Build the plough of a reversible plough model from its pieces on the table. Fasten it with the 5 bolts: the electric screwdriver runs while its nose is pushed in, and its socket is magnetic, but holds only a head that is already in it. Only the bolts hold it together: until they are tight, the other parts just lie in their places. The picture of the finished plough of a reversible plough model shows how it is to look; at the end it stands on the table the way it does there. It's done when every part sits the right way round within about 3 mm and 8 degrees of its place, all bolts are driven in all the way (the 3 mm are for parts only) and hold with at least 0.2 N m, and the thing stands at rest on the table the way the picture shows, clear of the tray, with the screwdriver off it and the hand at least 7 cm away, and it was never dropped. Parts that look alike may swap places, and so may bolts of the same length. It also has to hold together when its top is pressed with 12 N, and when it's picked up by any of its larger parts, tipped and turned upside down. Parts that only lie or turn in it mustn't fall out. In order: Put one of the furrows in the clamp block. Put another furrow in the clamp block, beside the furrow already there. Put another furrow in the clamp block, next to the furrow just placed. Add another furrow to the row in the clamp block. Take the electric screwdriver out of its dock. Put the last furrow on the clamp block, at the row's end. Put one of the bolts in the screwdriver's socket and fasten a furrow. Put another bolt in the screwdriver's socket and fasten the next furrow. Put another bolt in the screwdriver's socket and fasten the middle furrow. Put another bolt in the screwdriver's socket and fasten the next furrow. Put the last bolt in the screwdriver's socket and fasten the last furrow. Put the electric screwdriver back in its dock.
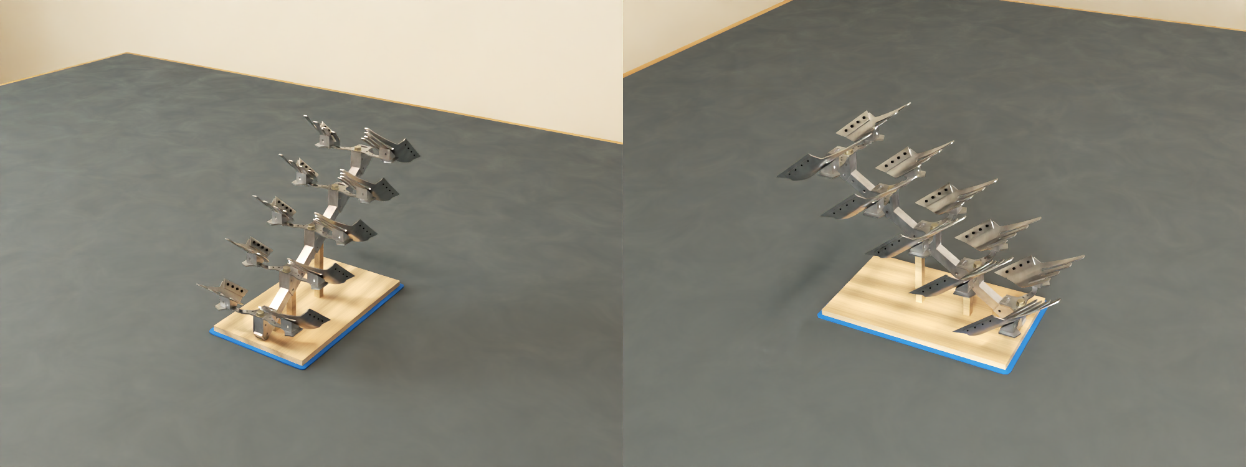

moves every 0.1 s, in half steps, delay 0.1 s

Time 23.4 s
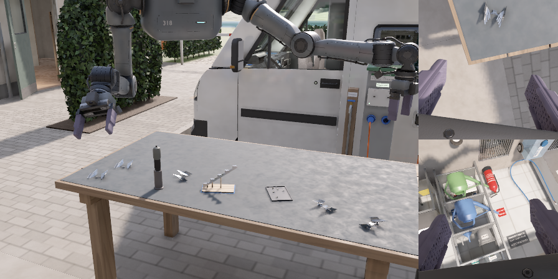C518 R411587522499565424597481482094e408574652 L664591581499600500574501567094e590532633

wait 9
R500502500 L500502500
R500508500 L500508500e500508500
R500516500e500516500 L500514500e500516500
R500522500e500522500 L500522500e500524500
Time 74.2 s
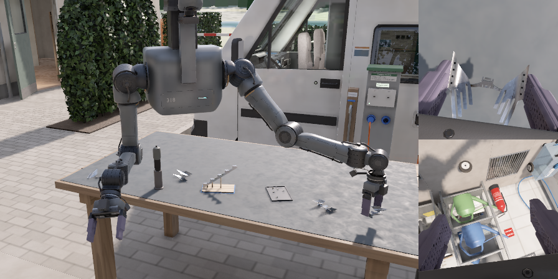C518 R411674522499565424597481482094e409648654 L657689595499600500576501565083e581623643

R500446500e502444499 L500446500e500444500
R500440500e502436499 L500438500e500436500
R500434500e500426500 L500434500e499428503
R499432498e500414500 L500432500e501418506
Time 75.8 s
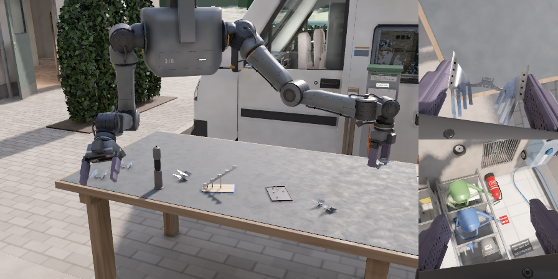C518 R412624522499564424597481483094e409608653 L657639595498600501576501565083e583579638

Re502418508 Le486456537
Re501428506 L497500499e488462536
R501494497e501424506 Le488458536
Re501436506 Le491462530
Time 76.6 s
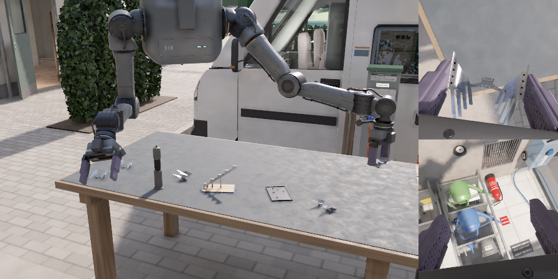C518 R412624522499565424597481482094e409598654 L657639595499600500576501565083e581573643

B497499500
B491496499
B484494497
B476491496
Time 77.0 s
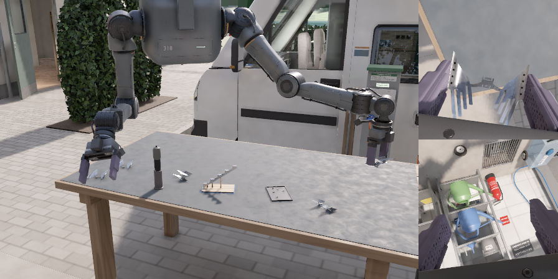C518 R409624525499565424596481482094e407598658 L654639597499600500576501565083e579573645

B469489495
B463486494
B458484494
B453482493
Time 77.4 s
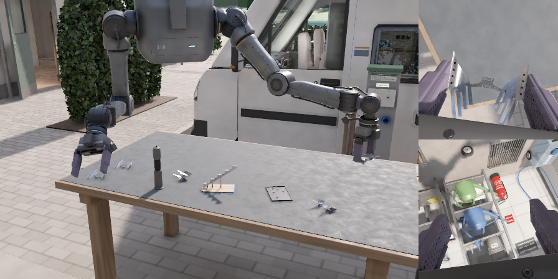C518 R397624540497565424596481480094e397598673 L643639608499600500577501564083e569573657

B448481492
B443479491
B439478491
B437477490
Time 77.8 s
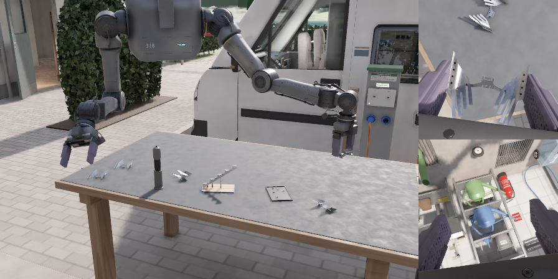C518 R378624564495565424596481478094e382598696 L626639625499600500579501562083e553573677

B436476490
R500500500 B435476490
B434476490
B434476489
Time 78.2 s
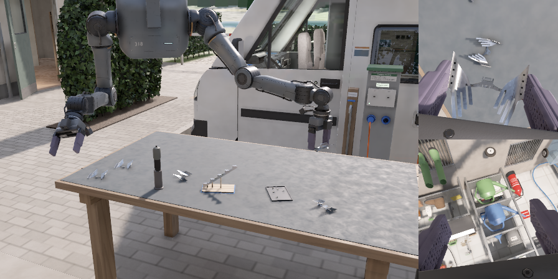C518 R357624593493565424595481475094e366598725 L608639646499600501581500559083e536573699

B436477490
B439477491
B442478491
B445480491
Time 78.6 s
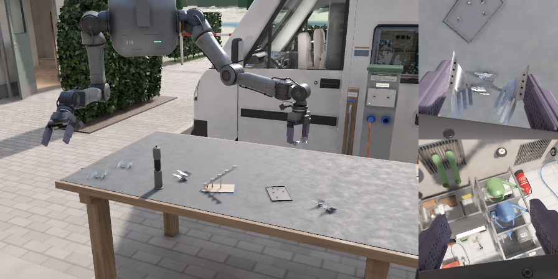C518 R338624621491565425594481472094e351598752 L590639666499600501582501557083e520573721

B449482492
B455483493
B461485494
B467488495
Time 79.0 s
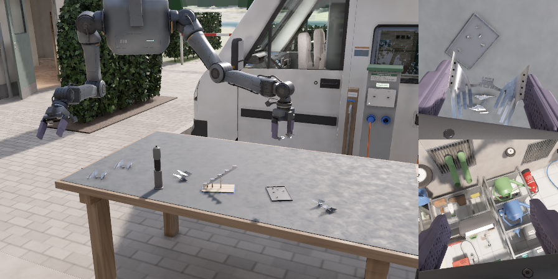C518 R326624640489565425593481470094e342598768 L579639680499600501584501555083e511573735

B473490496
B480492497
B487495498
hold
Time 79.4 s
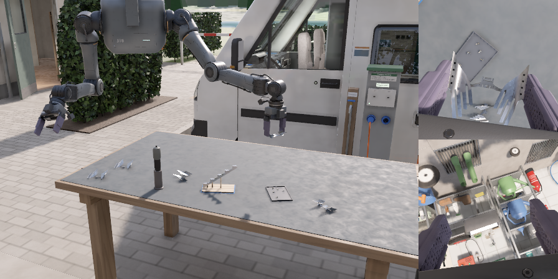C518 R319624651488565425593481469094e335598782 L572639689499600501584501554083e504573746

hold
hold
hold
hold
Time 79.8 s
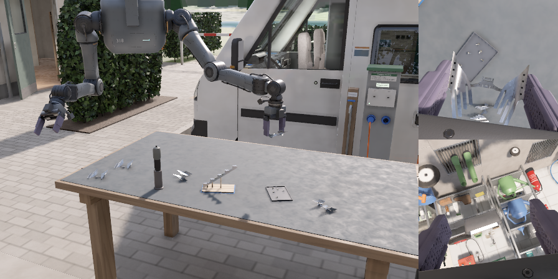C518 R319624651488565425593481469094e335598782 L572639688499600501584501554083e504573746

hold
hold
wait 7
R500506500 L500506500
R500518500e500518500 L500518500e500518500
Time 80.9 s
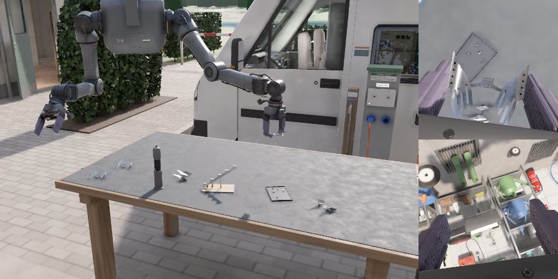C518 R319624651488565425593481469094e335598782 L572639689499600501584501554083e504573746

R500528500e500532500 L500528500e500534500
R500528500e500534500 L500528500e500534500
R500516500 L500516500
hold
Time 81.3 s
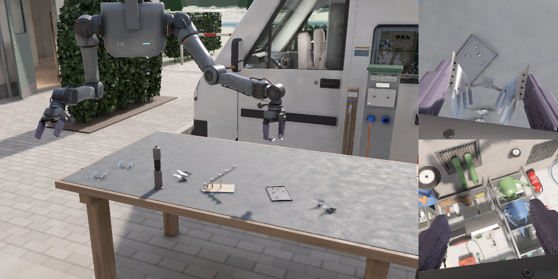C518 R319630651488565425593481469094e335604782 L572645689499600501584501554083e504579746

hold
hold
hold
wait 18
L493502499500506500500
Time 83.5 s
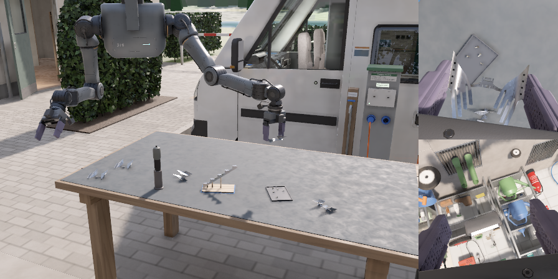C518 R319630651488565425593481469094e335603782 L572645689499600501584501554083e504579746

L481504499501512502500
L462510497499524503500
L447512494500538504500
L426520492499552507500
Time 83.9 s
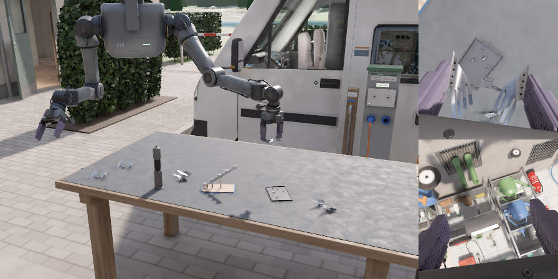C518 R319630651488565425593481469094e335603782 L568646688498600500589501545083e501582748

L411524491498562508500
L402528491498568508500
L400530490496570509500
L399532488494572510500
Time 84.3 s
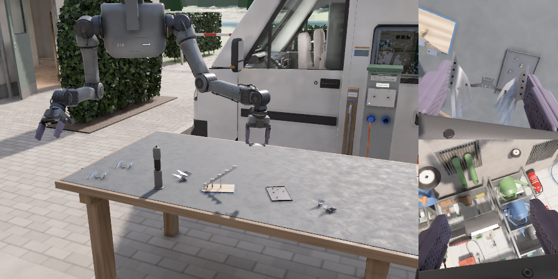C518 R319630651488565425593481469094e335603782 L546652686493600501600507494083e487591752

L400536490494572510500
L400542492494572510500
L403548493492572511500
L408554493490570510500
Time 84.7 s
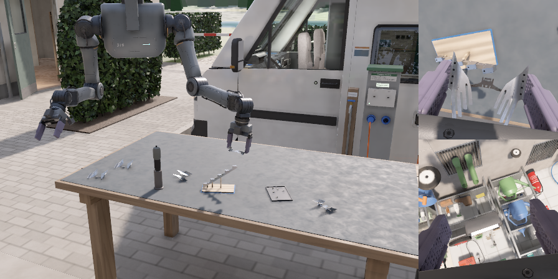C518 R319630651488565425593481469094e335603782 L527659684487599502584512448083e479594754

L411562495490570510500
L418568494487570509500
L423572491485570510500
L434568495487566509500e510500493
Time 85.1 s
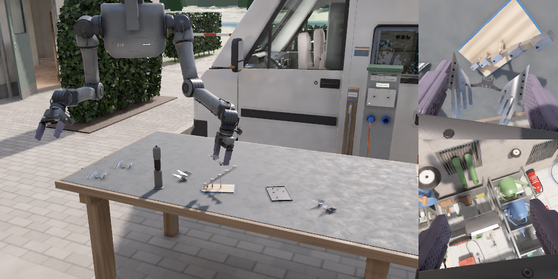C518 R319630651488565425593481469094e335603782 L507672683481598502543510410083e475596755

L447562494489558508500
L461556496489546506500
L476548497491532505500
L486542499493520504500
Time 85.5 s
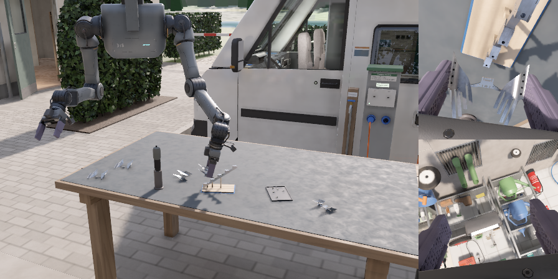C518 R319630651488565425593481469094e335604782 L494688681476597503497502400083e479594751

L492536498496510502500
L496526497
L499514498
L500506500
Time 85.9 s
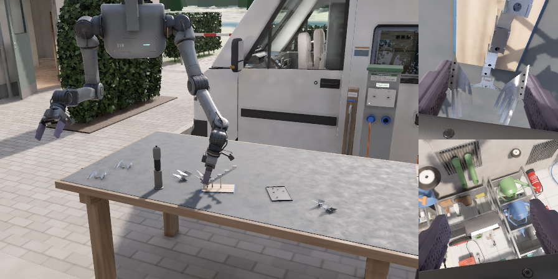C518 R319630651488565425593481469094e335604782 L492695681474597502490500401083e482591747

hold
hold
hold
hold
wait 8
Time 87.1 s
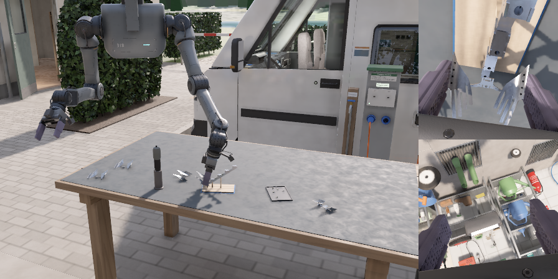C518 R319630651488565425593481469094e335604782 L492695681474597502490500401083e482591747

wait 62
L500502500
L501506502501500497500
L504508503
L504508503501500497500
L504506500500500496500
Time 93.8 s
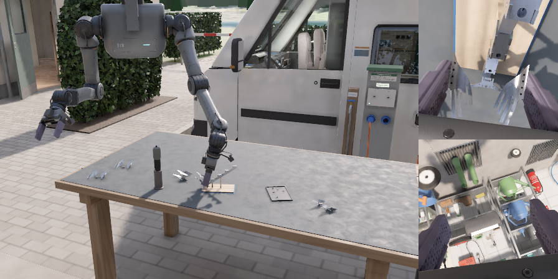C518 R319630651488565425593481469094e335604782 L493697681476597503490501401083e482590746

L502506499499500494500
L499506498499500489500
L498506496499500489500
L498504496500500491500
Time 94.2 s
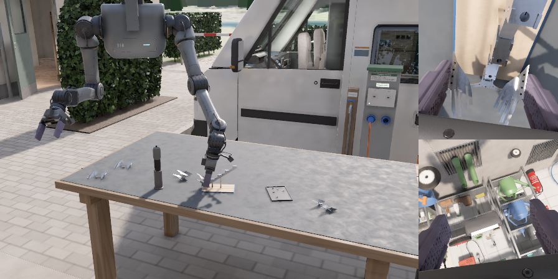C518 R319630651488565425593481469094e335604782 L493698681482598503490501401083e480592748

hold
L501504502
L502504504
L501504506
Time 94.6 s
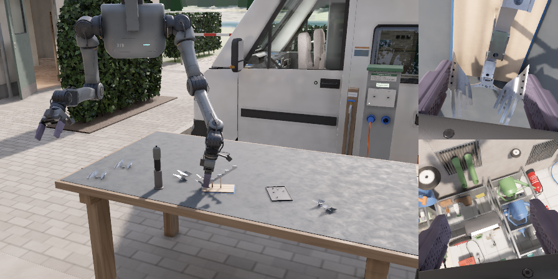C518 R319630651488565425593481469094e335604782 L493698681484599503490501401083e480592748

L502506508
hold
L500506509
L501506511
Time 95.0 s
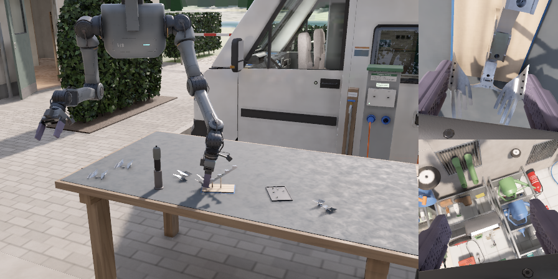C518 R319630651488565425593481469094e335604782 L493698681484599502490501400083e480593749

L501506511
L500506509500500500500
L500506504501500502500
L498506501502500504500
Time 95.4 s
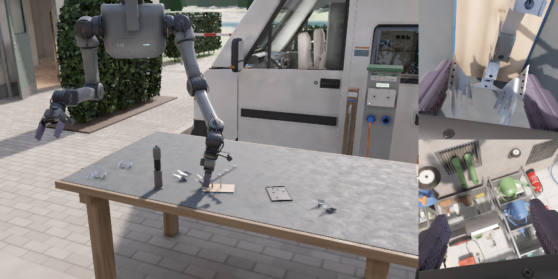C518 R319630651488565425593481469094e335604782 L493698681483599502490500400083e480593749

L497506499502500504500
L497506499499500503500
L494504501499500503500
L493504504
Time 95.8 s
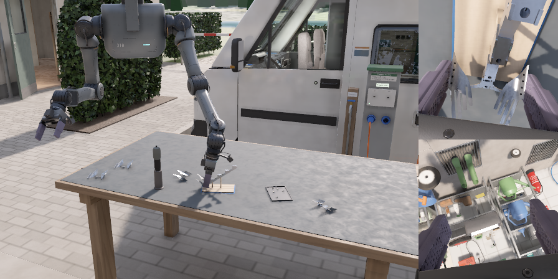C518 R319630651488565425593481469094e335604782 L493698681481598503490501401083e481591747

L493506504501500502500
L494506506500500504500
L494506506501500506500
L496506505501500506500
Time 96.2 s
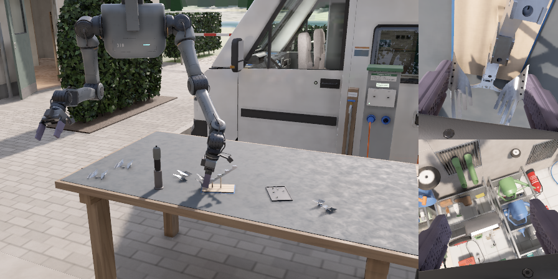C518 R319630651488565425593481469094e335604782 L492699681479598502490500401083e481591747

L498506501501500506500
L500506500501500506500
L503506501
L505506502
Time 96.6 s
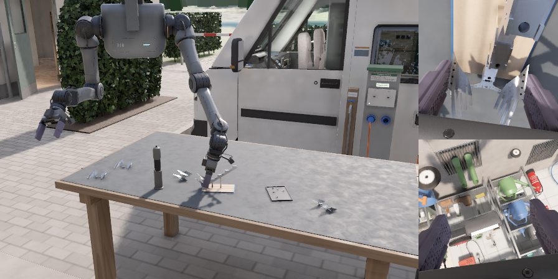C518 R319630651488565425593481469094e335604782 L493699681474596503490501401083e484587741

L502506504
R500500500 L499504503
hold
hold
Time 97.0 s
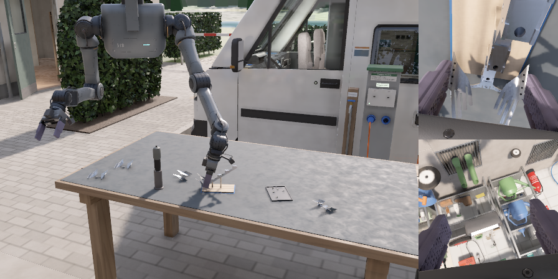C518 R319630651488565425593481469094e335604782 L493699681474597503490500401083e484587742

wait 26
L498502505
L498498505
L498494505
L500492500
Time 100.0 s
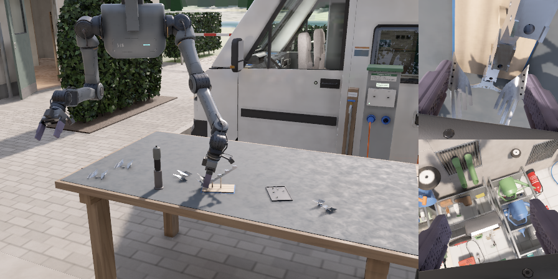C518 R319630651488565425593481469094e335604782 L492698682474597503490501401083e483588743

hold
hold
hold
hold
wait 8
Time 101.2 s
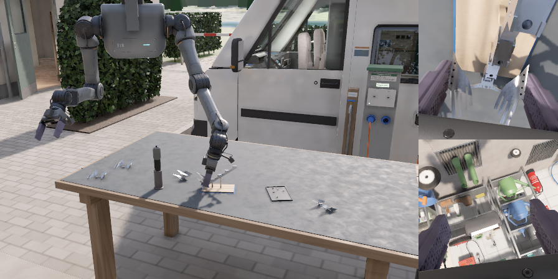C518 R319630651488565425593481469094e335604782 L493698681474597503490501401083e483589744

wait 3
L503500501501500497500
L504502503499500489500
L502504504499500480500
L500504504500500482500
L500502500498500488500
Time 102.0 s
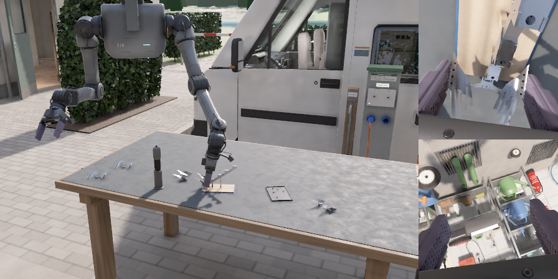C518 R319630651488565425593481469094e335604782 L493698682484599503490501401083e480593750

L502502499
L500504500
hold
L501506497
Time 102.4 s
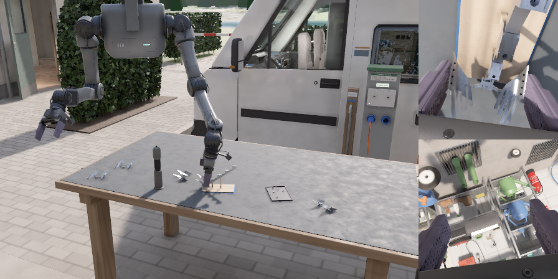C518 R319630651488565425593481469094e335604782 L493698682487599502490501400083e480594751

L500506496
L499506494
hold
L498504496
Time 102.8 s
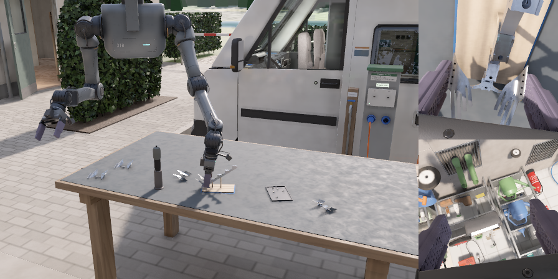C518 R319630651488565425593481469094e335604782 L494698681487599503490501401083e480593750

L497504495
L496502493
L498502496498500501500
L498502501497500504500
